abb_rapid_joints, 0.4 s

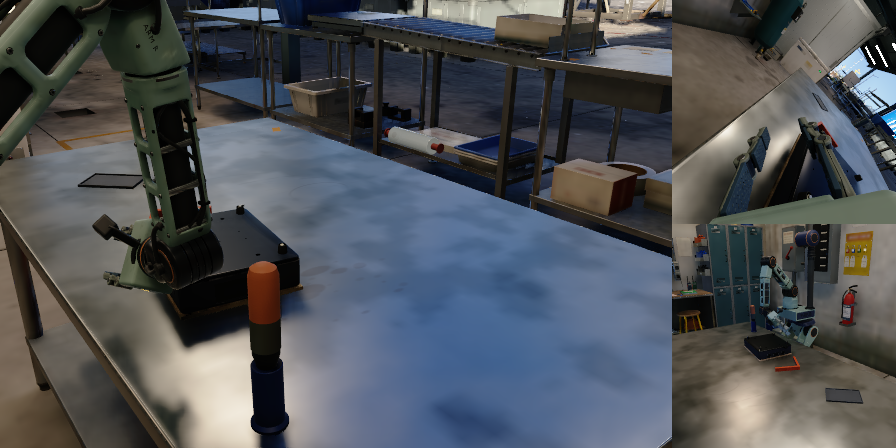R joints -17 43 2 130 104 66 126, 348 374 93, -4 94 -35, 49 32 81, 52. Torso joints 282. Base. Camera 84 -580 532, 54 75 -38, 81 -59 -1
MoveAbsJ [-16.5,43.4,2.4,130.0,103.8,66.1,126.3], vmax, fine, tool0;
g_MoveTo 52.2;
Set_torso [281.8];
Set_base [0.0,0.0,0.0];

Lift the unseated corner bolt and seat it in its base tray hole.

MoveAbsJ [-19.3,39.6,-0.8,117.7,78.8,64.9,144.4], vmax, fine, tool0;
g_MoveTo 20.0;
Set_base [0.0,-0.1,0.0];
